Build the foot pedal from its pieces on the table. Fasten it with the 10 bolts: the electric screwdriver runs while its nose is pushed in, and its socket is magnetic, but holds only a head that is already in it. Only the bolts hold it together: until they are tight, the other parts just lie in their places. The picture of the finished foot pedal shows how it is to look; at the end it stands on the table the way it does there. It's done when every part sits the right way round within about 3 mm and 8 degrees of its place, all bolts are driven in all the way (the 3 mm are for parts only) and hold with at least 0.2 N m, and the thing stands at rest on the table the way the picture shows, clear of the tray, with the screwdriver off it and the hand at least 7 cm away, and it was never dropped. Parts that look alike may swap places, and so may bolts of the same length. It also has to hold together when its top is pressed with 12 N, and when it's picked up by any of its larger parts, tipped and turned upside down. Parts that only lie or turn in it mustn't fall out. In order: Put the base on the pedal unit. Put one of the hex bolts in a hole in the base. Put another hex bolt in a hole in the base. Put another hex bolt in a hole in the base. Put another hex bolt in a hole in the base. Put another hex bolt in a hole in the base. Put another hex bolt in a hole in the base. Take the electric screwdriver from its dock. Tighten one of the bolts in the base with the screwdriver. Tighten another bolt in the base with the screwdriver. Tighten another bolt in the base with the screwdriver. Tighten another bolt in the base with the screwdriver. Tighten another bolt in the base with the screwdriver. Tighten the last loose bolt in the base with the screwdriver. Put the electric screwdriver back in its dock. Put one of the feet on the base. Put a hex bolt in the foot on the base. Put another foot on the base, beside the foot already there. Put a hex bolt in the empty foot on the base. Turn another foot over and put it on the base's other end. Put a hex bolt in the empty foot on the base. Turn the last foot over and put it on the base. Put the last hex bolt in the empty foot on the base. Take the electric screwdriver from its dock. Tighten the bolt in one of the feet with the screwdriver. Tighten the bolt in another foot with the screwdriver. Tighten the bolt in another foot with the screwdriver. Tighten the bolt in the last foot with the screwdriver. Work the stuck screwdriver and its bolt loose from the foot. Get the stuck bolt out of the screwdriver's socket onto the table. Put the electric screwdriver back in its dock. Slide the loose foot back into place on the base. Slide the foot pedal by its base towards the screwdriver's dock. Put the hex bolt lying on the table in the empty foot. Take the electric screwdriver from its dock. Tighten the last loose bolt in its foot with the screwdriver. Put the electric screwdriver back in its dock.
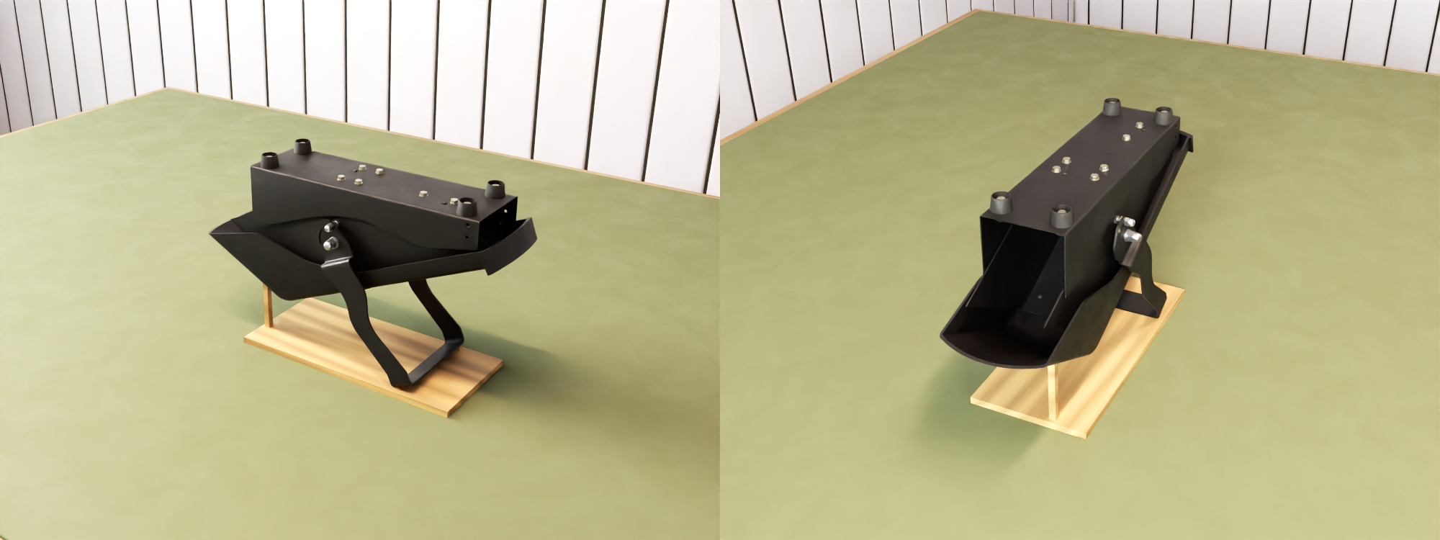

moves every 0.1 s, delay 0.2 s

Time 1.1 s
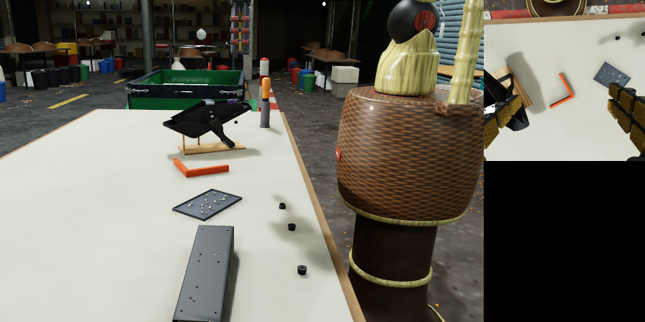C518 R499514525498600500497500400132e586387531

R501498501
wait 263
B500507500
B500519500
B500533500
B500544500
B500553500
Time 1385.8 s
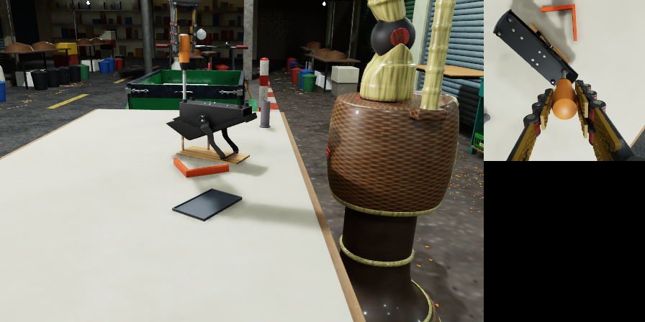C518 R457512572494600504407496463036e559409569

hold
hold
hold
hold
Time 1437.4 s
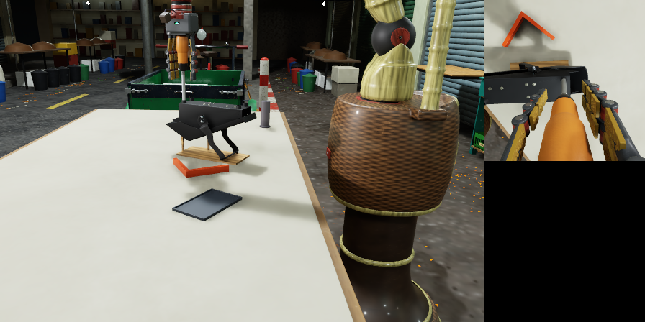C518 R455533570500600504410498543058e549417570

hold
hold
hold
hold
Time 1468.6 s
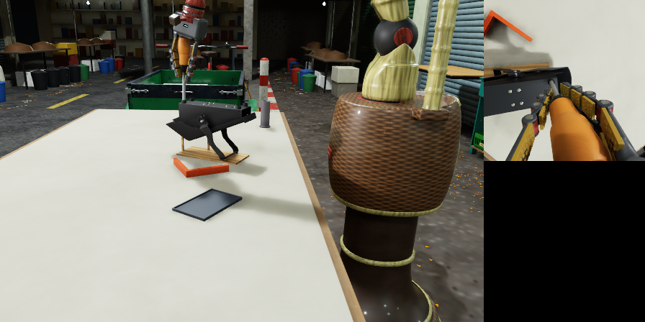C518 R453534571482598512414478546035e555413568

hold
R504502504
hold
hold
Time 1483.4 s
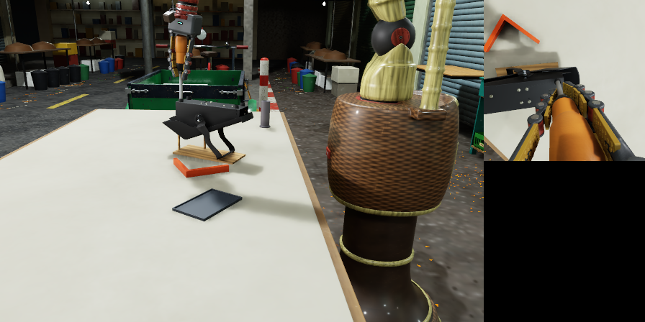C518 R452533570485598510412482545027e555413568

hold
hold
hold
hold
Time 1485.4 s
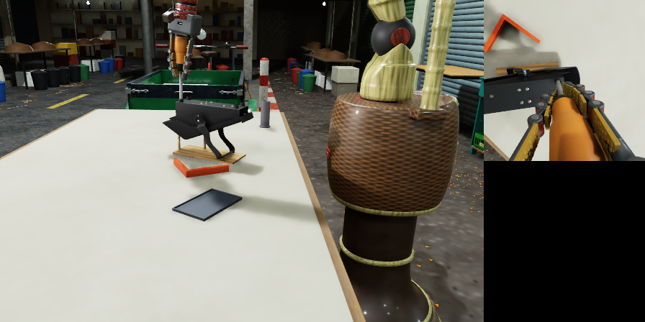C518 R452533570486599510412483545027e554414568

hold
hold
hold
hold
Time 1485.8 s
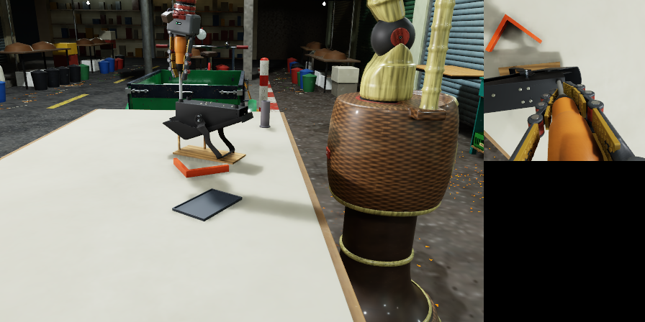C518 R452533570488599509412485545027e554414568

hold
hold
hold
hold
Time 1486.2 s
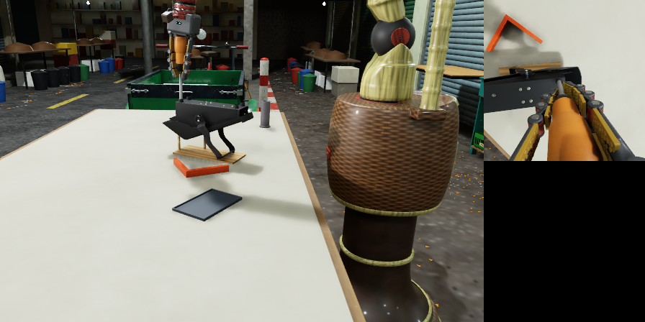C518 R452533570488599508412486545027e554414568

hold
hold
hold
hold
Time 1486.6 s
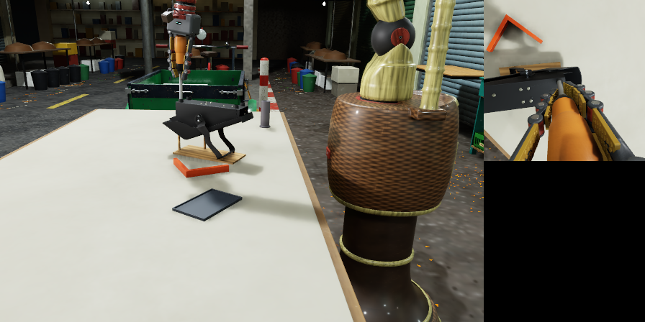C518 R452533570488599508412486545027e554414568

hold
hold
hold
hold
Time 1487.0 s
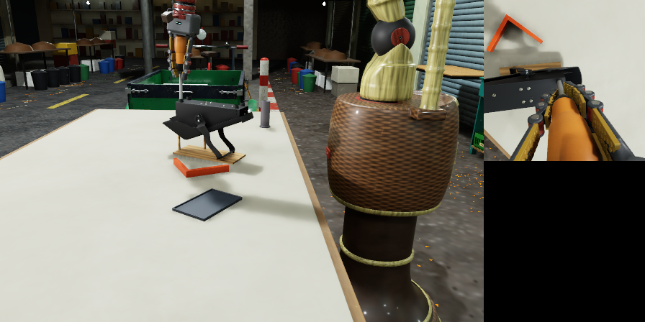C518 R452533570488599508412486545026e553414568

hold
hold
hold
hold
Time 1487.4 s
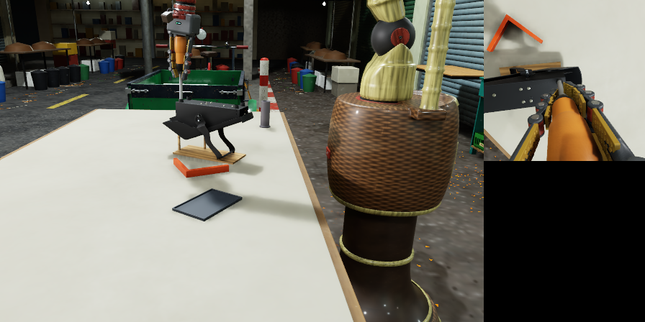C518 R452533570489599508412486545026e553414568

R506505500502500501500
R506505500501500500500
R506506500500500498500
R506506500500500497500
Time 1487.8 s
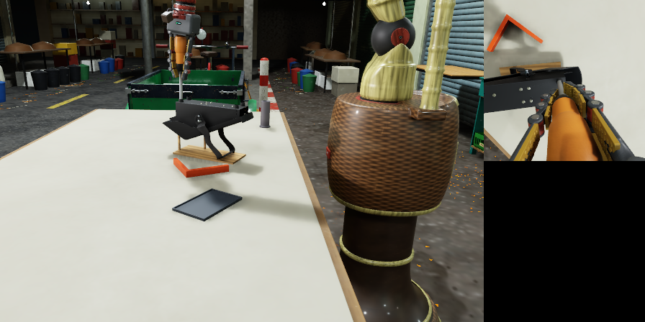C518 R453533570489599508412486545026e553414568

R507505500499500497500
R507505500
R507505500500500498500
R507505500
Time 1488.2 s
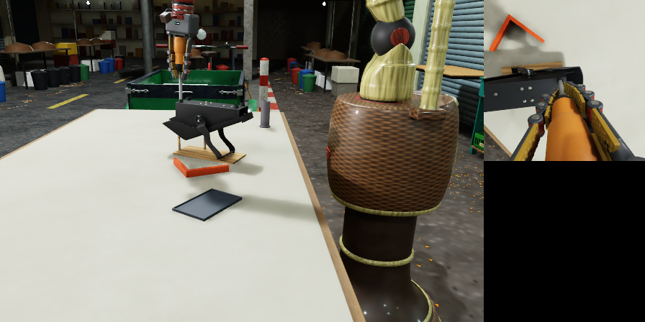C518 R452533570491599507412489545026e552415569

hold
hold
hold
hold
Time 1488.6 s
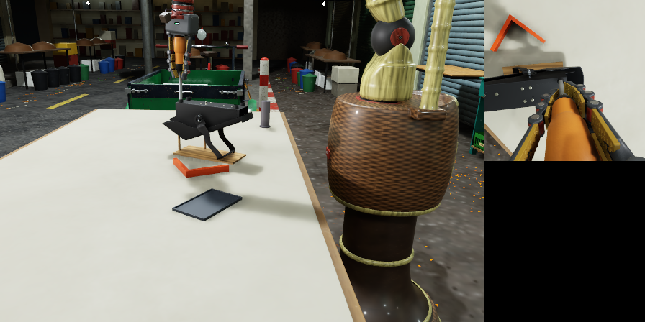C518 R452533570492599507411490545026e552415569

hold
hold
hold
hold
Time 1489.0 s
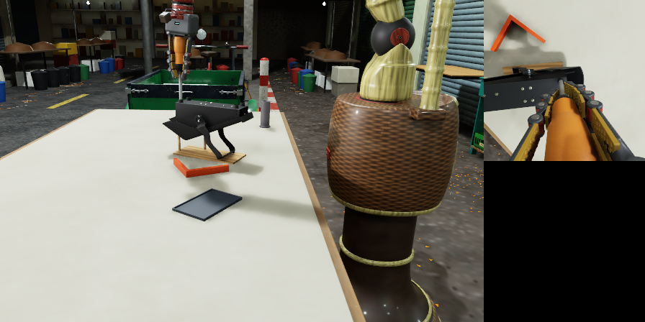C518 R452533570492599507411490545026e552415569

hold
hold
hold
hold
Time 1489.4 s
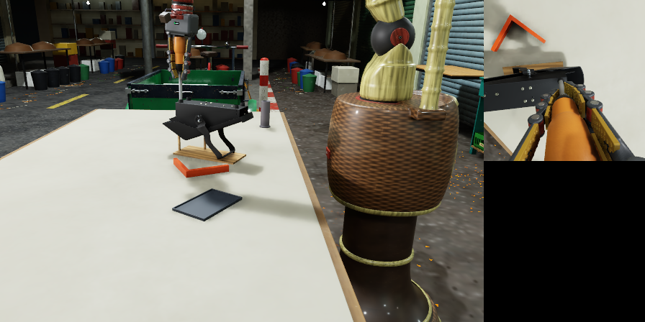C518 R452533570492599507411490545026e552415569

hold
hold
hold
hold
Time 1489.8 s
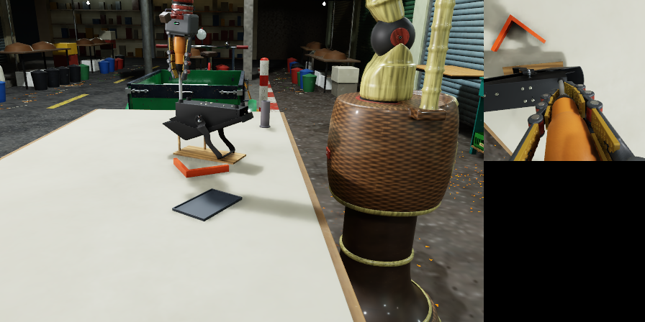C518 R452533570492599507411490545026e552415569

hold
hold
hold
hold
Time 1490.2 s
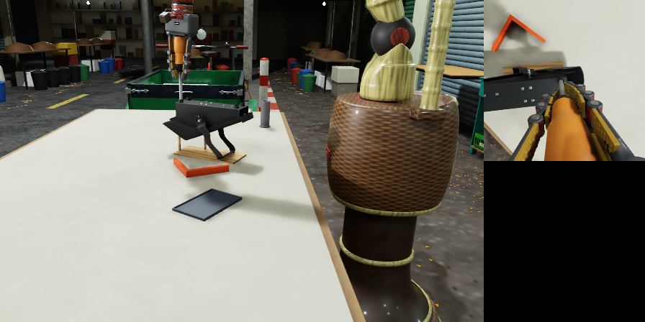C518 R452533570492599507411490545026e552415569

hold
hold
hold
hold
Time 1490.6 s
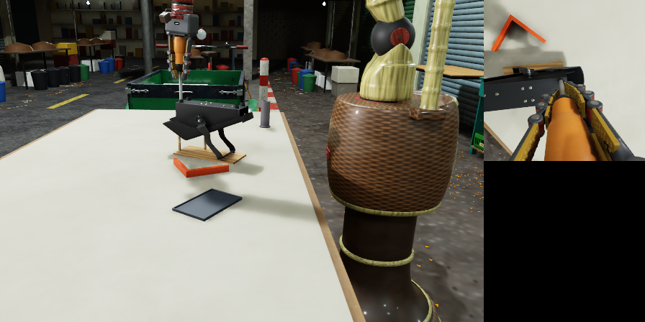C518 R453533570492599507411490545026e552415569

hold
hold
hold
hold
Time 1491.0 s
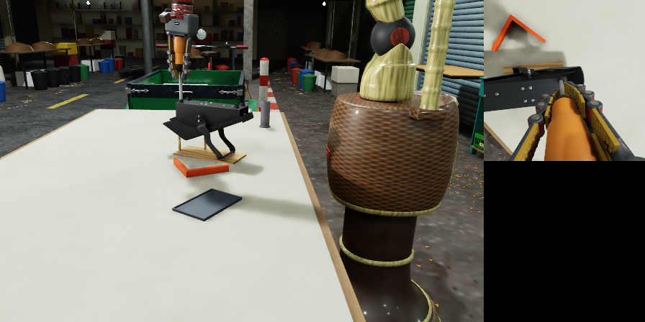C518 R453533570492599507411490545026e551415569

hold
hold
hold
hold
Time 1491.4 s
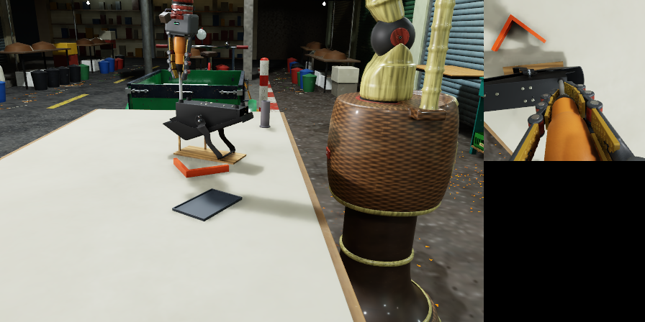C518 R453533570492599507411490545026e551415569

hold
hold
hold
hold
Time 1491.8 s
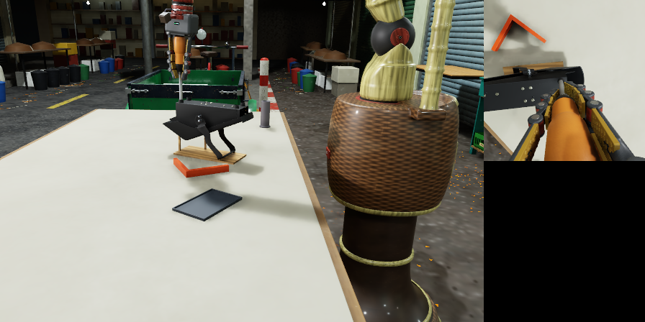C518 R453533570492600506411490545026e551415569

hold
hold
hold
hold
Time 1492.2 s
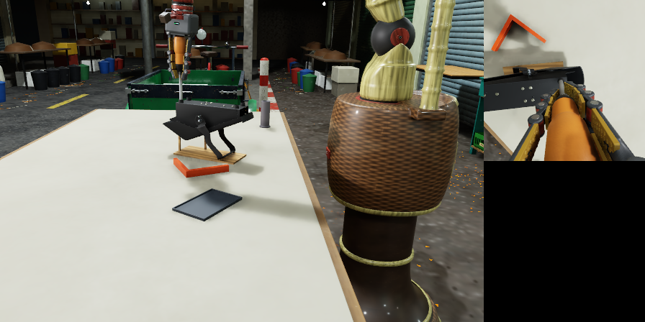C518 R453533570492599507411490545026e551415569

hold
hold
hold
hold
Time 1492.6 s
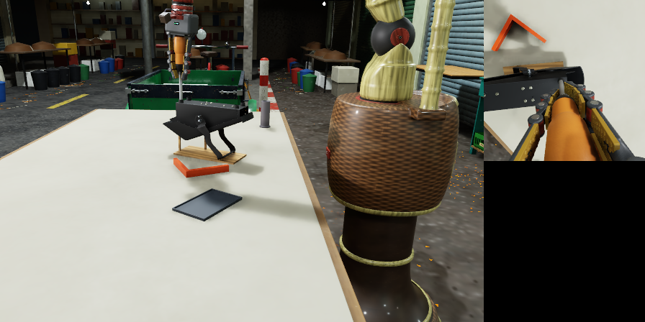C518 R453533570493600507411490545026e551415569

hold
hold
hold
hold
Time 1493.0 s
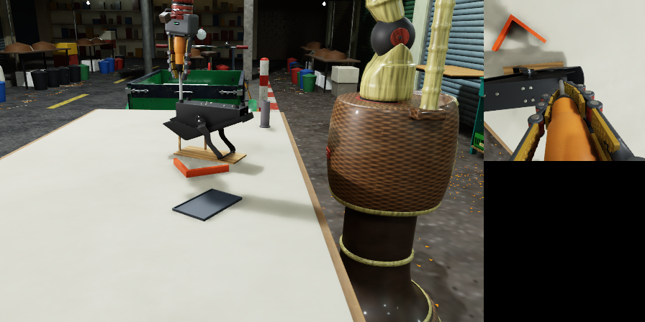C518 R453533570493600506411490545026e551415569

hold
hold
hold
hold
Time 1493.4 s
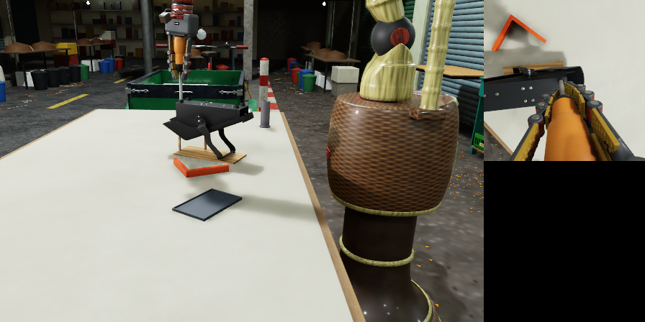C518 R453533570493600506411491545026e551415569

hold
hold
hold
hold
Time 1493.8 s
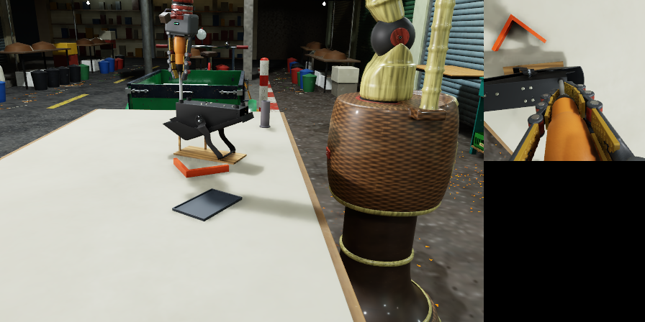C518 R453533570493600506411491545026e551415569

R505504501501501499500
R503504501500501498500
R502504501500500498500
R503503501500500498500
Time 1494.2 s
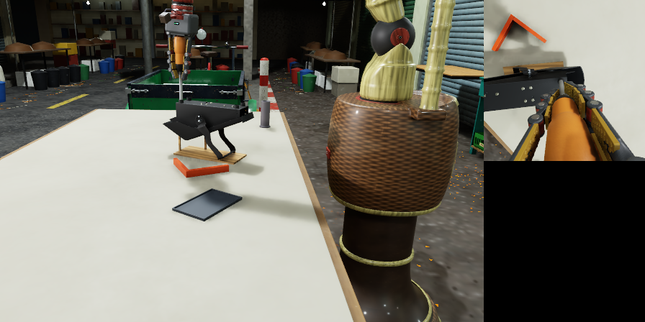C518 R453533570493600506412491546026e551416569

hold
hold
hold
hold
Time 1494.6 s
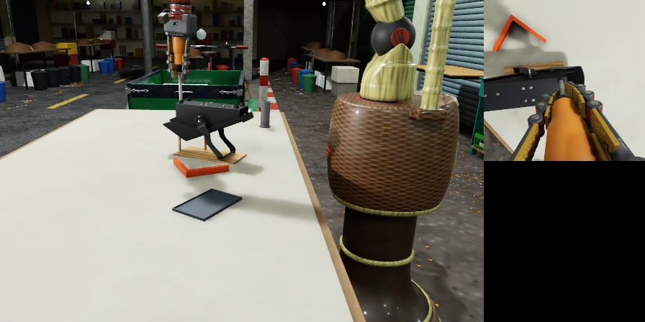C518 R452534570494600506412492546026e550416569

hold
hold
hold
hold
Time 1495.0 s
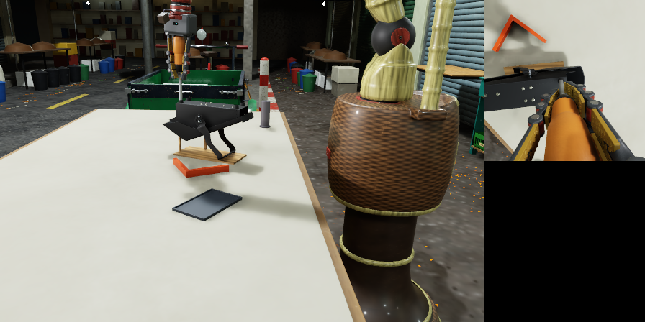C518 R452534570494600506412492546026e550416569

hold
hold
hold
hold
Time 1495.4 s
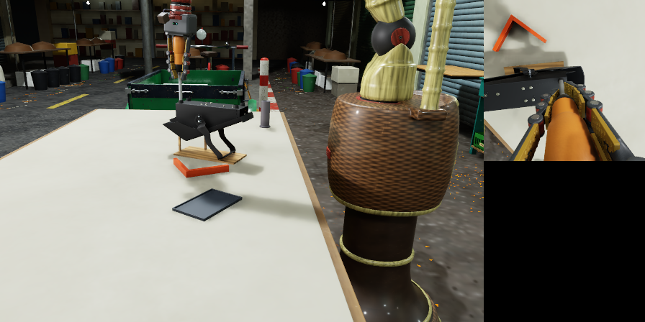C518 R452534570494600506412492546026e550416569

hold
hold
hold
hold
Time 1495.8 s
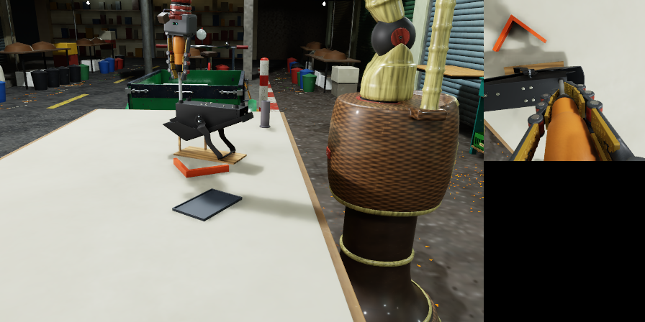C518 R452534570494600506412492546026e550416569

hold
hold
hold
hold
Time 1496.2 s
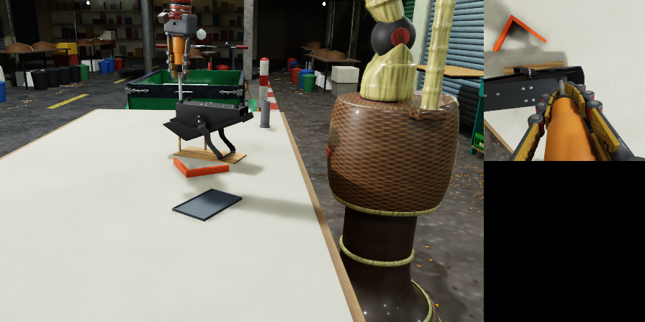C518 R452534570494600506412492546026e550416569

hold
hold
R503504501500500498500
hold
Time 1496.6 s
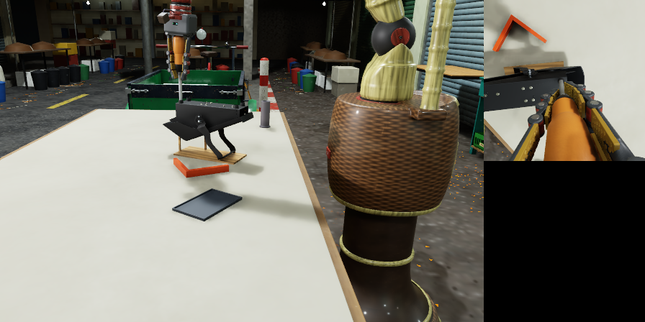C518 R452534570494600506412492546026e550417569

R504504501499500497500
hold
R504505500
hold
